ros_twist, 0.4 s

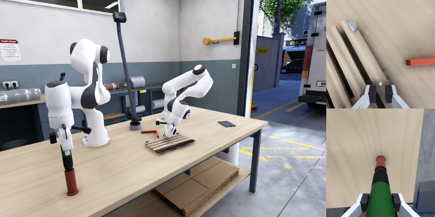R 526 -661 970, -1 0 -100, 99 -12 -1, 37. L 379 12 799, -31 -39 -87, -79 62 0, 15. Camera 1359 -818 1316, -74 63 -23, 65 76 -3

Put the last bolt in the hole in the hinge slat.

right_twist: {linear: {x: 0.000, y: 0.000, z: 0.045}, angular: {x: 0.00, y: 0.00, z: 0.00}}
right_gripper: {position: 0.000}
left_twist: {linear: {x: 0.006, y: 0.005, z: 0.027}, angular: {x: 0.00, y: 0.00, z: 0.00}}
left_gripper: {position: 0.015}
